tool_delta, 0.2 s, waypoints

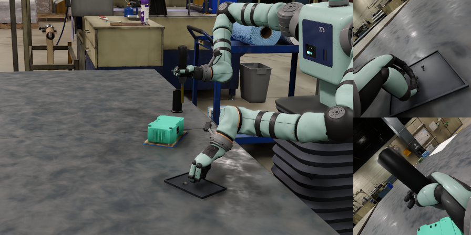R 8 340 1776, -50 -3 -87, -87 3 50, 0, tips 13 59 89, 17 35 101, 4 29 100. L 71 556 1308, -19 98 9, 58 3 81, 0, tips 15 -34 90, 17 -45 91, 6 -38 53. Base. Camera 566, 1 27 96, 100 -3 0

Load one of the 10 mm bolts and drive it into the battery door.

R501500500500500500500t503511490i499494496m500499500 L501499495500500502500t500495497i500505497m500500500 B500500500
